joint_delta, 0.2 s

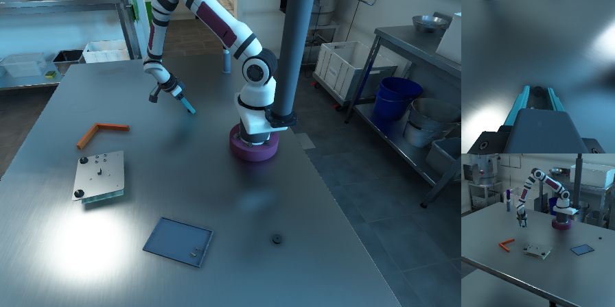R joints 35 46 111 -49 51 138, 203 -259 16, -43 -19 -88, -40 91 0, 36. Camera 218 646 588, -15 -72 -68, -98 20 0

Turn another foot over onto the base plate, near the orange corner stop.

R500503500500496503500
